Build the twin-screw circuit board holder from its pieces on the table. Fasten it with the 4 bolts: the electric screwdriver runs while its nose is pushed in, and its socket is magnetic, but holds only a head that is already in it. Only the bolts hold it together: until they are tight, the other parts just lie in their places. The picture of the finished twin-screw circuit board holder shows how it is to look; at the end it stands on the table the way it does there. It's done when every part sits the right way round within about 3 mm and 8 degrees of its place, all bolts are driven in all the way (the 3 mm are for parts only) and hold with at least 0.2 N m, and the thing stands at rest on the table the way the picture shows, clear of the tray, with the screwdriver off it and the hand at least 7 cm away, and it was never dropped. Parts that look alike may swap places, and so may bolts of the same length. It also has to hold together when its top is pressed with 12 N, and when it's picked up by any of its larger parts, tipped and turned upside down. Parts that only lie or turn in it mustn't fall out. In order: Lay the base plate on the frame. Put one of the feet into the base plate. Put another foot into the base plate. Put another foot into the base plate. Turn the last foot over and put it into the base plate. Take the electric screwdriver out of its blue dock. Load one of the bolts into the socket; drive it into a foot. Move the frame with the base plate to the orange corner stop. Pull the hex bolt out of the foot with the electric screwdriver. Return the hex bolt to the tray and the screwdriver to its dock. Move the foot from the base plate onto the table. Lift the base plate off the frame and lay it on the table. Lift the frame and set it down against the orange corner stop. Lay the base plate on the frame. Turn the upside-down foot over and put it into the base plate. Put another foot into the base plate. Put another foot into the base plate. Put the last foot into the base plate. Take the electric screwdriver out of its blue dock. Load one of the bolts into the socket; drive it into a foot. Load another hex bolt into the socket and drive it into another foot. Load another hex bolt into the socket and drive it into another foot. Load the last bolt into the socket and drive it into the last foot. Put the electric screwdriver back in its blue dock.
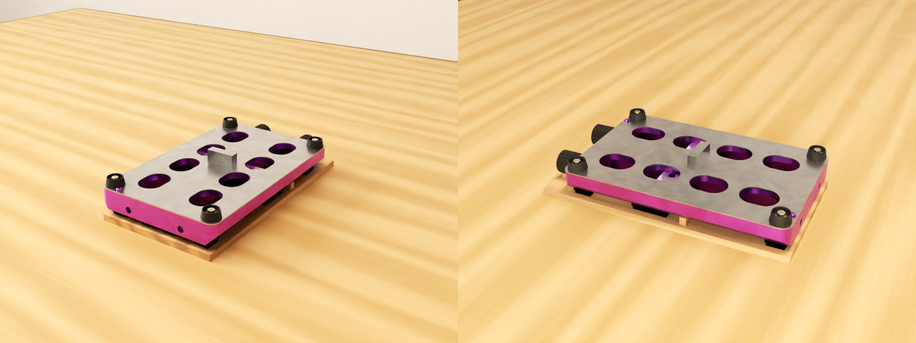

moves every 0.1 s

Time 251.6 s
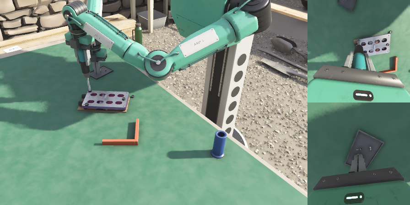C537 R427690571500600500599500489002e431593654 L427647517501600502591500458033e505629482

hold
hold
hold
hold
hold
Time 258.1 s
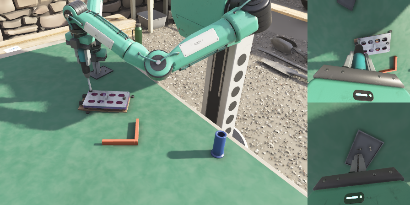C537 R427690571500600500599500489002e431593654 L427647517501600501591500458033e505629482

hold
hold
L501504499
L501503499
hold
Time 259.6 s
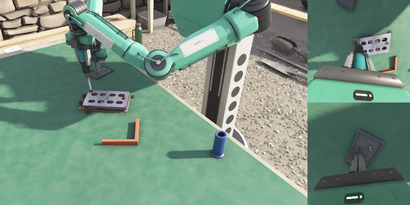C537 R427690571500600500599500489002e431593654 L427647517501600501591499458033e505629482

L501503499
hold
hold
hold
hold
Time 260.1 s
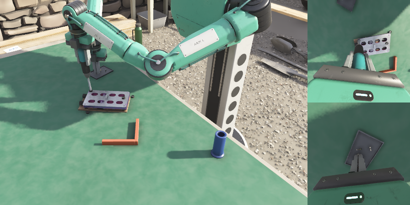C537 R427690571500600500599500489002e431593654 L427647517501600502591499458033e505629482

L501504499
L501503499
hold
hold
hold
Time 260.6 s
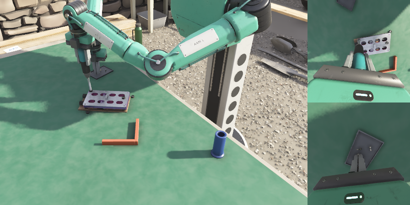C537 R427690571500600500599500489002e431593654 L427647517501600501591499458033e505628482

hold
hold
L501504499
L501503499
hold
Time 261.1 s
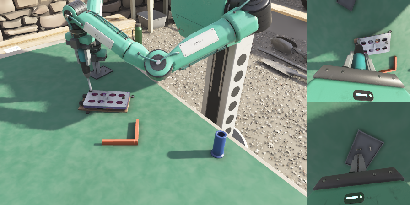C537 R427690571500600500599500489002e431593654 L427647517501600501591499458033e505629482

hold
hold
hold
L501502499
L501500499e499496496
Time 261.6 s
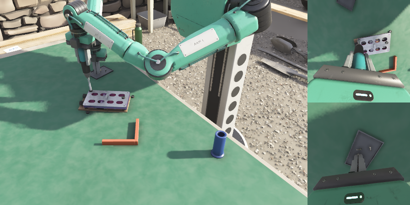C537 R427690571500600500599500489002e431593654 L427647517501600501591499458032e505628482

L501498499e499493493
L501497499
L501494499e499491495
L502493500e498489494
L502491500
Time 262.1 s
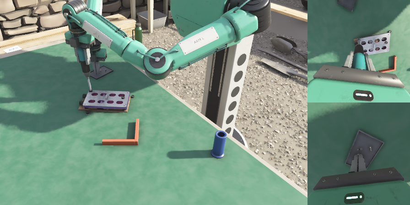C537 R427690571500600500599500489002e431593654 L427646517502600501591499458033e505625479

L503487500e497487495
L503481500e496480493
L503475500e495476492
L502473500e495474493
L502475499e494471494
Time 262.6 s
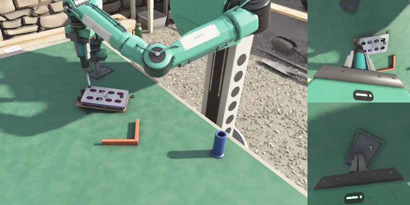C537 R427690571500600500599500489002e431593654 L428639518498600502591502458033e504618474

L502481498
hold
hold
hold
L503495500
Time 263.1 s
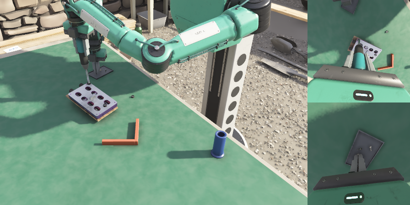C537 R427690571500600500599500489002e431593654 L427635517500600503591502458032e504614473

L503494500
L502495500
hold
hold
L501493500
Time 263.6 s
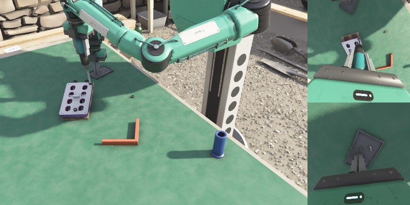C537 R427690571500600500599500489002e431593654 L428635517502600502591499458033e503613474

L502493500
hold
hold
hold
hold
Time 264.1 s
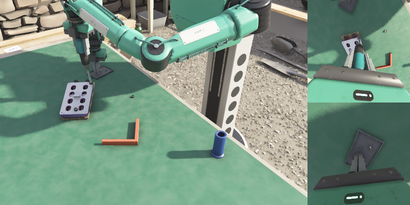C537 R427690571500600500599500489002e431593654 L428635517502600501591498458033e503613474

hold
hold
hold
L502497499
L502496499
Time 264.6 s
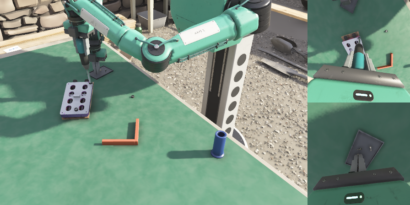C537 R427690571500600500599500489002e431593654 L428635517501600501591499458033e503613473

hold
hold
hold
hold
hold
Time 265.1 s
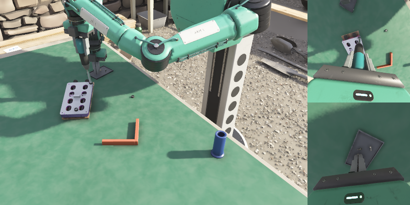C537 R427690571500600500599500489002e431593654 L428635517501600499591499458032e503613474

hold
hold
hold
hold
L502497500
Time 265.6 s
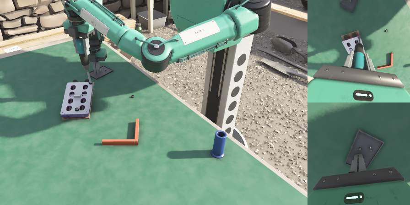C537 R427690571500600500599500489002e431593654 L428635517501600500591499458033e503613473

Le499495500
hold
hold
L502495501
hold
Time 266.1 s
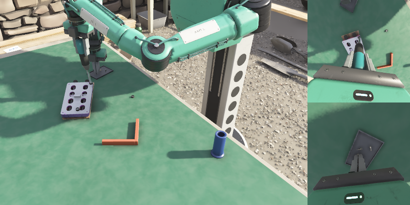C537 R427690571500600500599500489002e431593654 L428635517501600500591499458032e503612473

hold
L502496500
hold
hold
hold
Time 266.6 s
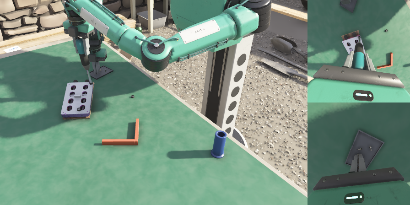C537 R427690571500600500599500489002e431593654 L428635517501600500591499458033e503612473

hold
hold
hold
hold
hold
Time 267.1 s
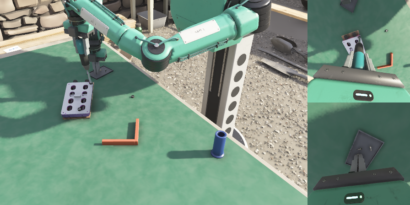C537 R427690571500600500599500489002e431593654 L428635517500600500591500458032e503612473

hold
hold
hold
hold
L502497500
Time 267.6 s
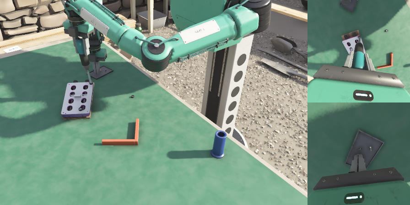C537 R427690571500600500599500489002e431593654 L427635517500600500591500458033e503612473

L502496500
L502496500
hold
L502496500
hold
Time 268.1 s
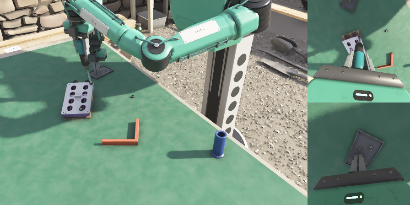C537 R427690571500600500599500489002e431593654 L428635517501600500591499458032e503612473

hold
L502496500
hold
hold
hold
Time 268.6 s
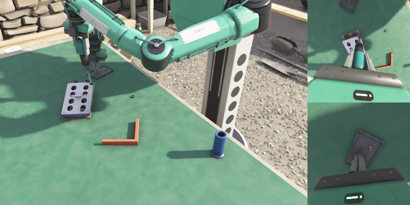C537 R427690571500600500599500489002e431593654 L428635517501600500591499458032e503612473

hold
hold
hold
hold
hold
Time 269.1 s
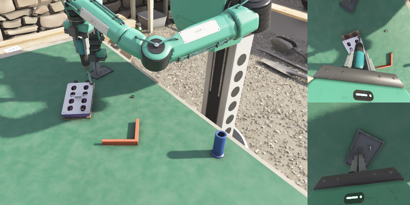C537 R427690571500600500599500489002e431593654 L428635517501600500591499458033e503612473

L501499500
L501501500e500495498
L501503500
L501503499e501495496
L500504499e501495495
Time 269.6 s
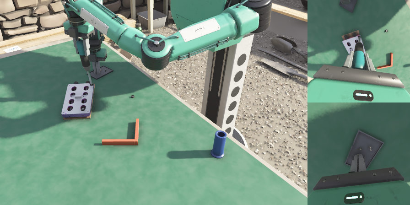C537 R427690571500600500599500489002e431593654 L428636518501600499591499458033e503610472

L500506498e501495495
L501507498
L501497499501500500500
hold
L500498498
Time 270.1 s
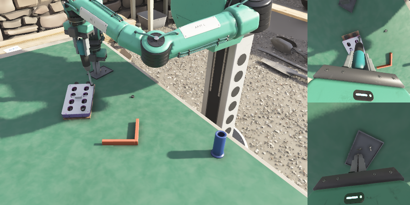C537 R427690571500600500599500489002e431593654 L427636518502600499591498458033e503608471

hold
hold
hold
L502500498
L501499499
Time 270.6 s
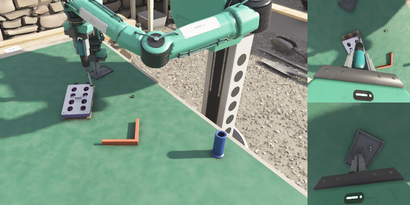C537 R427690571500600500599500489002e431593654 L427636518502600499591498458033e503608471

L501500499
L501499499
hold
L501500499
L501499500
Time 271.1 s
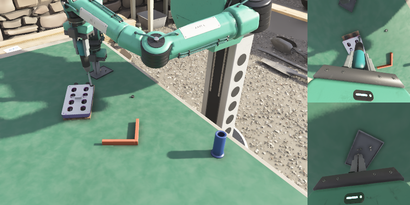C537 R427690571500600500599500489002e431593654 L427636518502600499591498458033e503608471

hold
hold
hold
hold
hold
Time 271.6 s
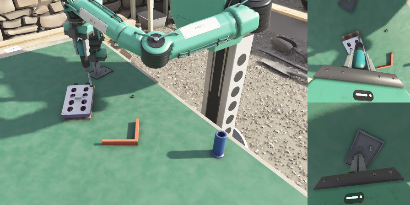C537 R427690571500600500599500489002e431593654 L427636518502600499591498458033e503608471

hold
hold
hold
L502498499
L502499499
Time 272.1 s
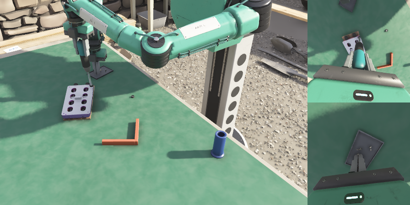C537 R427690571500600500599500489002e431593654 L427636518502600498591497458033e503608471

hold
L501498500
hold
hold
hold
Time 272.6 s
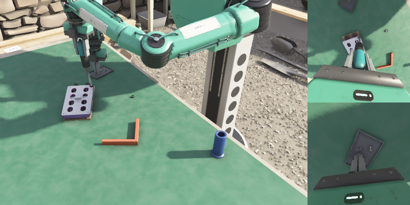C537 R427690571500600500599500489002e431593654 L427636517502600499591498458033e503608471

hold
L502499500
L502498500
hold
hold
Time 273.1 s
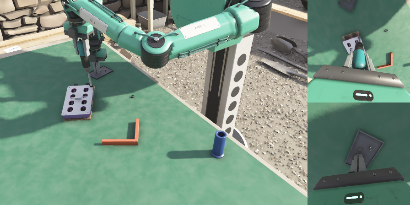C537 R427690571500600500599500489002e431593654 L427636517502600498591498458033e503608471

hold
L501499500
L501499500
hold
hold
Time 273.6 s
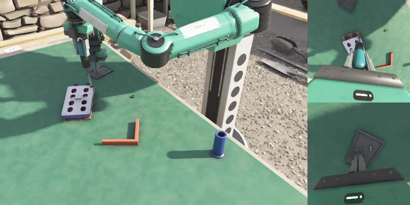C537 R427690571500600500599500489002e431593654 L427637518502600498591497458033e503608472

hold
hold
hold
hold
hold
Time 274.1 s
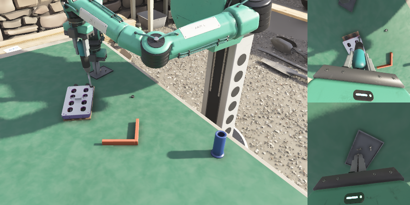C537 R427690571500600500599500489002e431593654 L427636517502600498591497458033e503608472

hold
hold
L501498500
hold
hold
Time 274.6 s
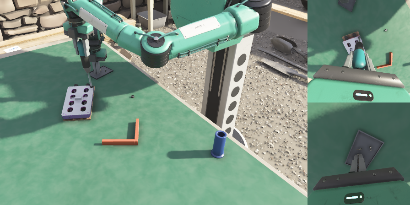C537 R427690571500600500599500489002e431593654 L427636517502600498591497458033e503608472

hold
hold
hold
hold
hold
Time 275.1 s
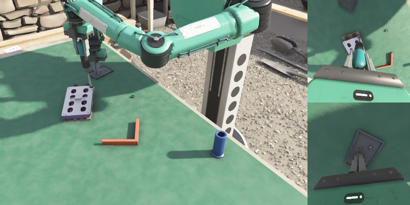C537 R427690571500600500599500489002e431593654 L427637517502600498591497458033e503608472

hold
L502499500
L502498500
hold
hold
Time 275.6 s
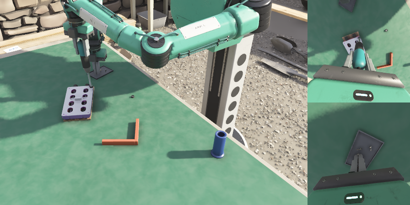C537 R427690571500600500599500489002e431593654 L427636517502600499591498458033e503608471

L501499500
L501498500
hold
L502499500
L502501500502499501500
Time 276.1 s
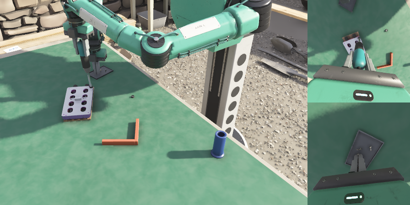C537 R427690571500600500599500489002e431593654 L427636517502600498591497458033e503608472

L502501502e502501496
L503500503503500502500
L502501502e502497494
L502501502
L502501502e502496495
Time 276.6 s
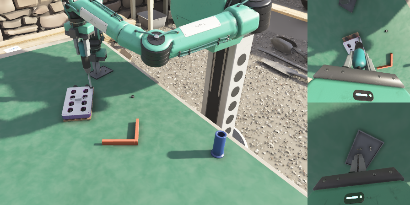C537 R427690571500600500599500489002e431593654 L428637518501600499591498458033e503606470

L503502502e501496496
L502501501e501495496
L501502501e502497495
L501502501e501496496
L501502501e501497496
